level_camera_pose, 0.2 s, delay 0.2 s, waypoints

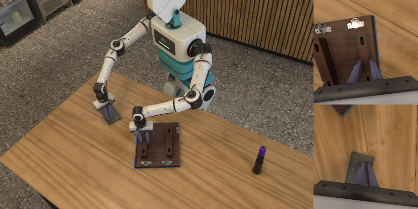R -461 1449 1249, 0 100 -1, -79 0 -61, 10. L -220 1444 1034, 0 100 0, -100 0 3, 29. Base. Camera 1479, -8 74 67, 99 10 0
R385862562500600499421500439010 L445861508500600500400500503029 B500500500

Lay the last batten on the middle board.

L445860508500600500400500503000 B500500501
